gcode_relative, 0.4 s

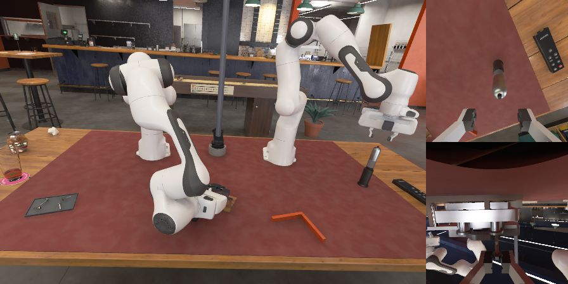R 467 -70 78, -88 41 -23, -42 -91 2, 11. L 273 708 257, -1 0 -100, 50 87 0, 55. Camera 1167 -93 597, -91 5 -41, 3 100 6

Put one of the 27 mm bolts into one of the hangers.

T1 G91 G1 X0.9 Y0.1 Z-1.8 A0.0 B0.0 C0.0 S6.7
